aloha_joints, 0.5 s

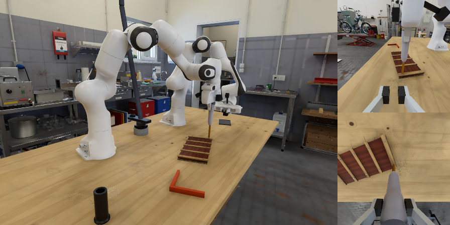R joints 23 26 35 105 -19 54 67, 429 163 221, 2 0 -100, 0 100 0, 34. L joints 0 18 -27 145 74 95 17, 446 345 169, 17 -98 -14, -99 -17 0, 14. Camera 904 -931 464, -57 79 -23, 81 59 2
[-0.004, 0.307, -0.476, 2.528, 1.300, 1.660, 0.289, 0.17, 0.410, 0.462, 0.612, 1.829, -0.337, 0.945, 1.170, 0.43]

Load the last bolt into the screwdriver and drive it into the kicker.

[-0.004, 0.308, -0.476, 2.528, 1.300, 1.660, 0.288, 0.17, 0.412, 0.470, 0.606, 1.841, -0.346, 0.925, 1.175, 0.31]
